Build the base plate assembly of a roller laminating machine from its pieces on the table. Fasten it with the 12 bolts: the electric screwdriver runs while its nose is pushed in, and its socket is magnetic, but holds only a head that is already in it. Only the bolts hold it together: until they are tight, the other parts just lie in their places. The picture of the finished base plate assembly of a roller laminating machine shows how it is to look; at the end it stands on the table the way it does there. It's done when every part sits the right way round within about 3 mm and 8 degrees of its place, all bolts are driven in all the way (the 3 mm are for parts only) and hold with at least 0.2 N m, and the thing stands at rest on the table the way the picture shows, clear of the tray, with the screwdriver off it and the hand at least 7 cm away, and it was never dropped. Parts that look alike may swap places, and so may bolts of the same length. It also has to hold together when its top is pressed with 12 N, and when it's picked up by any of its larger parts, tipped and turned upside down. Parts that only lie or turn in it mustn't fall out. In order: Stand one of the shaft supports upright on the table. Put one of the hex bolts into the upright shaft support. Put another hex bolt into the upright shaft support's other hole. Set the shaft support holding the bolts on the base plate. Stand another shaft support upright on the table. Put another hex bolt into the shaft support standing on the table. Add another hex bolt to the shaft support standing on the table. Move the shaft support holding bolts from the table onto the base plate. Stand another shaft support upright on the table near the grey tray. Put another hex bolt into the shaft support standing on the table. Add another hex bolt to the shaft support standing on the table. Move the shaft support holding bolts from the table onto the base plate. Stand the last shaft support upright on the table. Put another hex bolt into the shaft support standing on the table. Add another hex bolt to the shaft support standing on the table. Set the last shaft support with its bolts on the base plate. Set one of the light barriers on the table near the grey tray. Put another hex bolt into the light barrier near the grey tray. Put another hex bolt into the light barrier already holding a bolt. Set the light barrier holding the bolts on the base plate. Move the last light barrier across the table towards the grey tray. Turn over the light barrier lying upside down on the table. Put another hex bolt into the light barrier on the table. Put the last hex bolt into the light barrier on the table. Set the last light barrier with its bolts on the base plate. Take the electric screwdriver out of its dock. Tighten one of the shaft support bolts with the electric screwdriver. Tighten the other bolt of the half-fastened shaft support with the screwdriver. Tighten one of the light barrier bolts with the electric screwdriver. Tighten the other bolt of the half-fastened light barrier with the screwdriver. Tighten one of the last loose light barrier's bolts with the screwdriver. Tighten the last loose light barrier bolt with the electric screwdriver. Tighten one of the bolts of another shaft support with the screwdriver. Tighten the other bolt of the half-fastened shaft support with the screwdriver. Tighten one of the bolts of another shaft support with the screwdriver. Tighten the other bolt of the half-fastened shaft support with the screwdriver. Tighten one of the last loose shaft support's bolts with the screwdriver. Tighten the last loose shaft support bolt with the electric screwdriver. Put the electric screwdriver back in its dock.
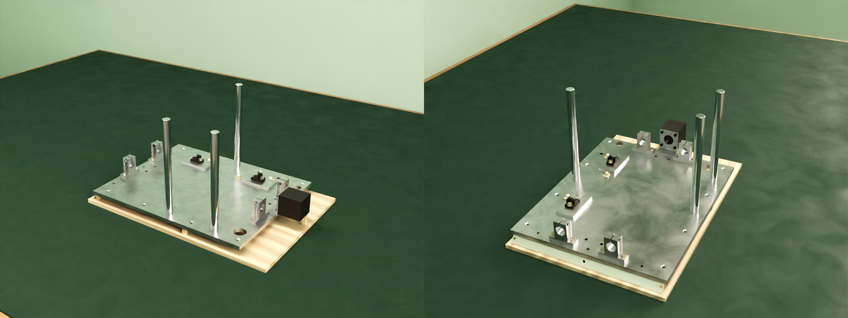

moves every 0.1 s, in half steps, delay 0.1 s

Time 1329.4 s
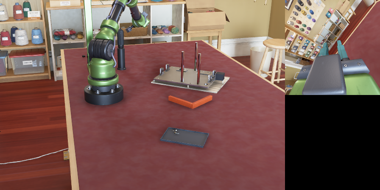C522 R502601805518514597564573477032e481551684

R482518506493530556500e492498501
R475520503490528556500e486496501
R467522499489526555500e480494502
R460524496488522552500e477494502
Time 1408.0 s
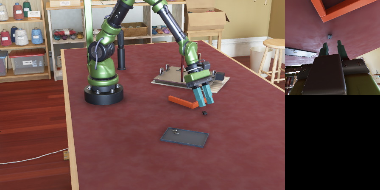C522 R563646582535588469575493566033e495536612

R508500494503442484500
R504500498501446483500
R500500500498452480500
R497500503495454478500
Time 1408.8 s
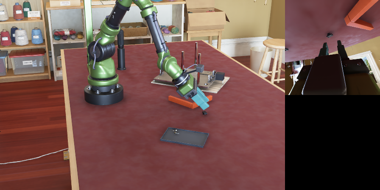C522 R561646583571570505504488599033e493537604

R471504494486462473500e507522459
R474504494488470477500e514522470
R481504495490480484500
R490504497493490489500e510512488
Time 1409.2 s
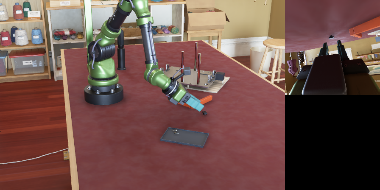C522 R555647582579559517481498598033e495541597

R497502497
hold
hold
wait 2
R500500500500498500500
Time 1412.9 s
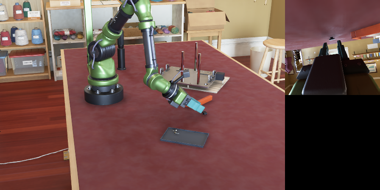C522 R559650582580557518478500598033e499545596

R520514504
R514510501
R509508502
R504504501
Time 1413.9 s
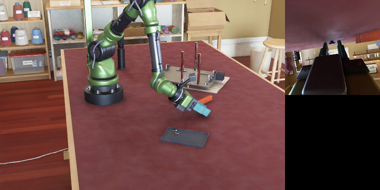C522 R563653583580557518478500598027e502547596

hold
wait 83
R500498500
R500494500
R500488500
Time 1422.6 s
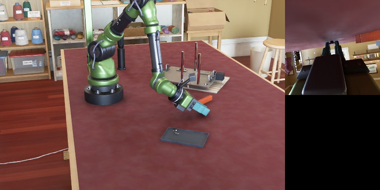C522 R563653583580557518478500598019e502547596

R500482500499498502500
R500476500496494502500
R500472503489486504500
R499474504482476506500
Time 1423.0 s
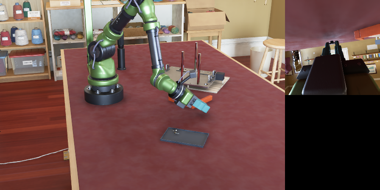C522 R562648583578559520473503596019e499543599

R498478506474466510500
R498484506469460513500
R498490509465456515500
R496494507463452514500
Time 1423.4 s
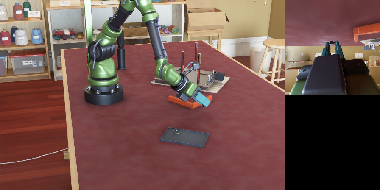C522 R562644584568569525451518585019e496539604

R496498505462452515500
R496500505462452515500
R496502505462452515500
R495504503463452514500
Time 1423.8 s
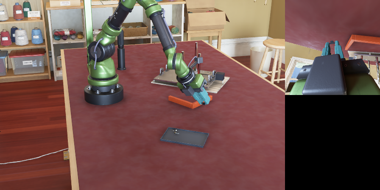C522 R561644585551583525422531555019e497538609

R495506503463452514500
R494506501462452515500
R494506501462452515500
R497508500462452515500
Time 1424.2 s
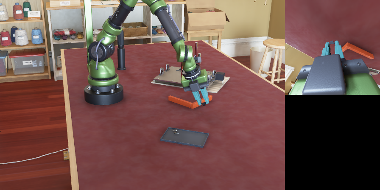C522 R560645586532594514405531509019e499537615

R497510500462452515500
R498512499462454515500
R500514497463454514500
R500518497465454515500
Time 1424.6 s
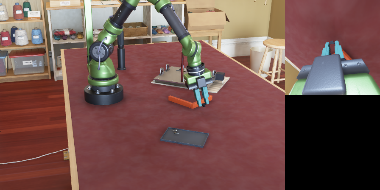C522 R560647586521598498406519473019e502538622

R498522499469460513500
R500524500474468510500
R498524499482478506500
R497522500489486504500
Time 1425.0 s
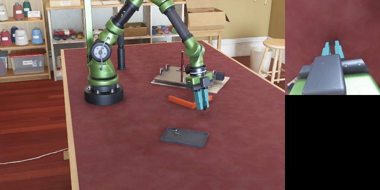C522 R560652585515597482416503445019e507541627

R497518500
R500512500
hold
hold
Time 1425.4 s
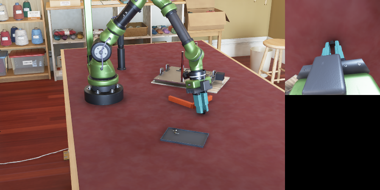C522 R559655585515597479419500442019e508542628

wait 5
R500500500500500500515
hold
hold
hold
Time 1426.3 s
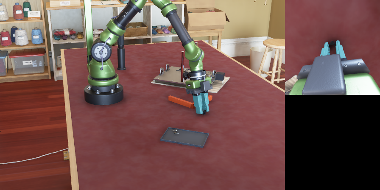C522 R560655585515597479418500442034e508542628

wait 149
R500498500
R500494500
R499486502
R499480502
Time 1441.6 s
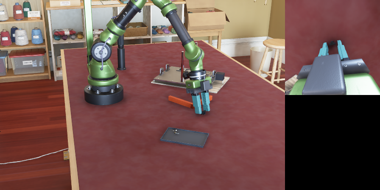C522 R560654585515597479418500442034e507542628

R499474502503500503500
R500472500506500505500
R504476495512500510500
R506482492521500515500
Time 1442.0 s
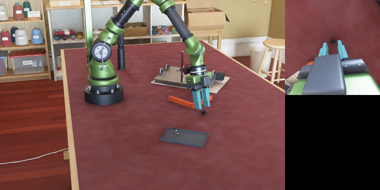C522 R559649585513598482418500442034e505540627

R509486489529500521500
R511490483537500525500
R511494483537500525500
R510496488532500521500
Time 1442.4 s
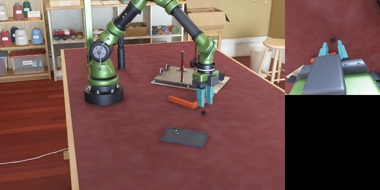C522 R562646582494600508418500442034e512547616

R509498492525500517500
R505498494517500511500
R503500497511500506500
R501500498
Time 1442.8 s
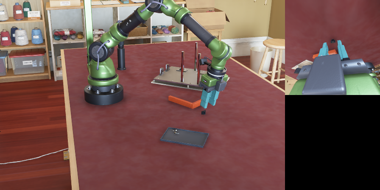C522 R563645580486597520418500442034e516554609

hold
hold
hold
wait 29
R499506502
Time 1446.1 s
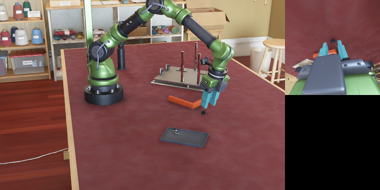C522 R563645580485597521418500442034e516554609

R497514503
R495524506499500502500
R495532509499502502500
R495532509
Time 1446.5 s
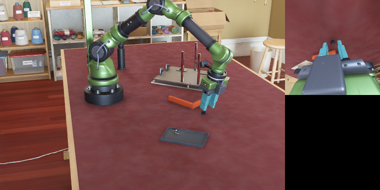C522 R562650581485597521418499443034e517555610

R494528508
R496520505
R499514502
hold
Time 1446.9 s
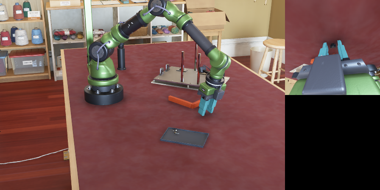C522 R561655582485597521418499443034e518557610

R500502500
R500500500500500500476
hold
hold
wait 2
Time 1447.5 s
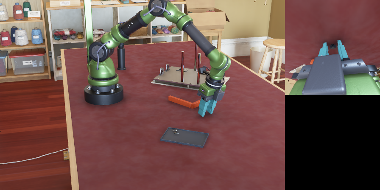C522 R561655582485597521418499443019e518557609

hold
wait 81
R500498500
R499494502
R499486502
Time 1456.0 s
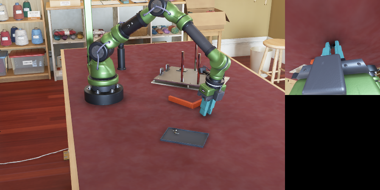C522 R561655582485597521418499443018e518556610

R500478500498498496500
R498474499494496492500
R498474499487492484500
R500478497479488475500
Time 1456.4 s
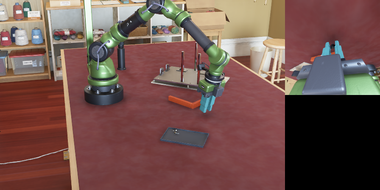C522 R561650583488598518419501441018e514551612

R503482497473484467500
R501488498469480465500
R501494498466478462500
R501498498466478462500
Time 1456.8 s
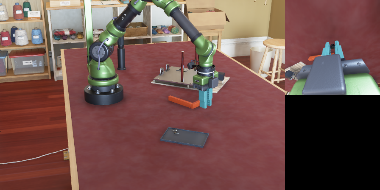C522 R561647582512599498429507430018e504540619

R501500498468480461500
R501502498469480462500
R500502497469480465500
R500504497470482468500
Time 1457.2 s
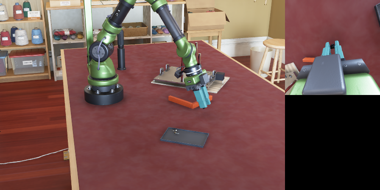C522 R561647582543587478444507417018e495535616

R500506497470484468500
R502510501474484469500
R503514503479484472500
R503518503484488482500
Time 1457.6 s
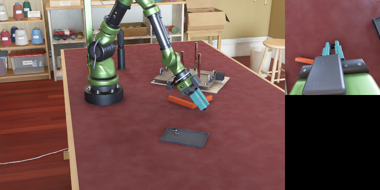C522 R561649582562572470454503411018e495538606

R503518503489492488500
R502516501494496492500
R500512500
R500508500
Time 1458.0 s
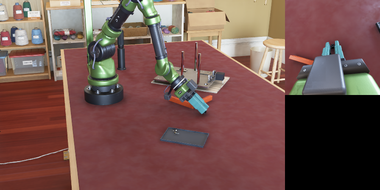C522 R562653583570564468459500409018e499542602

hold
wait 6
R501502498500500500515
hold
hold
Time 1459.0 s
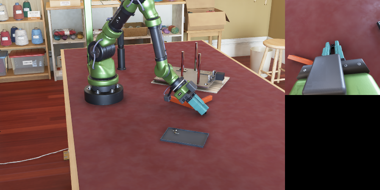C522 R562653583570564468459500409021e499542602

hold
hold
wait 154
R497498500
R496494502
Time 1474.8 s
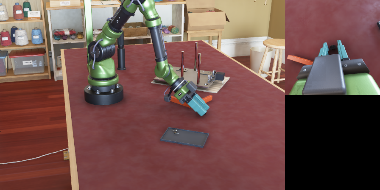C522 R562653583570564468459500409033e499542602

R493486502
R492478504
R490472500501500498478
R492464488501498493500
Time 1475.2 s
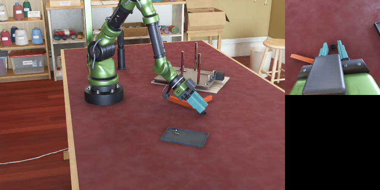C522 R560649583570564469459500409033e495539604

R496456471501494486500
R501452454502490478500e464490481
R503452436503488471500e475498477
R503454420502484468500e487510466
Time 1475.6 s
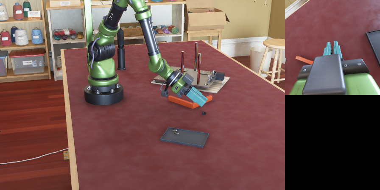C522 R560639574581553474465507407011e488536601

R497462412504482473500e494516459
R486472409505480481500e500520462
R470486414504482495500e507516475
R452502422504488514500e512510494
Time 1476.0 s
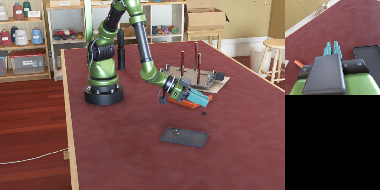C522 R557633555589543487479514403011e488540593

R441516436503492531500e521502515
R431530449503500547500e526498529
R428540465501506555500
R431544477500510557500
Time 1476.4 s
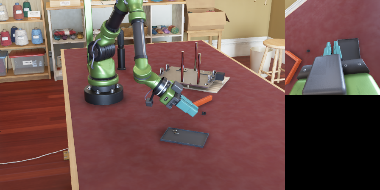C522 R543639543573568489477510403011e492540598

R439544486498510550500
R455538492497508539500
R470530496500506526500
R484518500500504513500
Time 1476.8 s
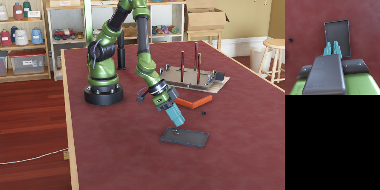C522 R532647541549586485470501405011e496540601

R494508501
R499504502
hold
hold
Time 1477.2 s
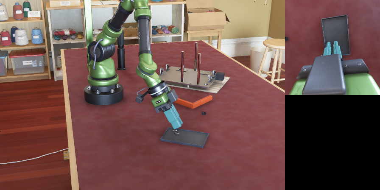C522 R532648541548586484469500405011e497540601

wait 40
R503502500498500493500
R503504500495498483500
R504508498491498470500
R507510498487498459500e494520457
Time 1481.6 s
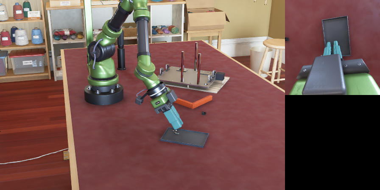C522 R532649541558579482470501405011e494541598

R505512497486498460500e511532458
R504510495488498467500e519534464
R503510497492498481500
R501510498e516518490
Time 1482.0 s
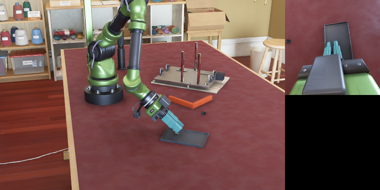C522 R533651541574563478471500404011e497547590

R500508500
R499504502
R496502502
R493502502
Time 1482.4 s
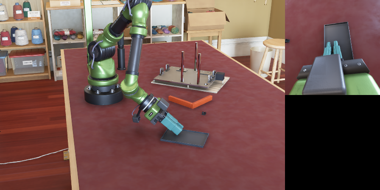C522 R533652541575562478472500404011e499549590

R492500501e503502500
R489500501
R490500502e510504503
R492500501
